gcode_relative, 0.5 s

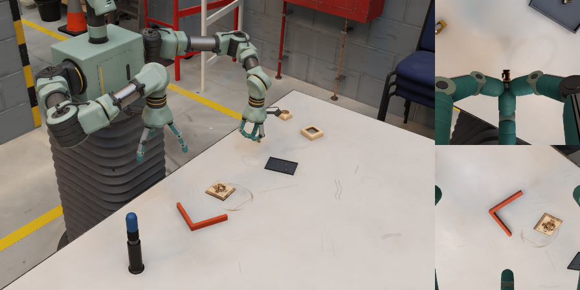R 431 -136 281, 0 0 -100, 0 100 0, 142, tips 0 -82 147, 71 41 147, -71 41 147. L 455 343 75, -2 -8 -100, 97 -26 0, 2, tips 0 11 133, 9 -7 134, -3 -2 130. Base. Camera 1406 -1093 1204, -51 65 -56, 78 62 2

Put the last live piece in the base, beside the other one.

T2 G91 G1 X15.5 Y-72.1 Z0.8 A-0.2 B-6.8 C-42.2 S0.0
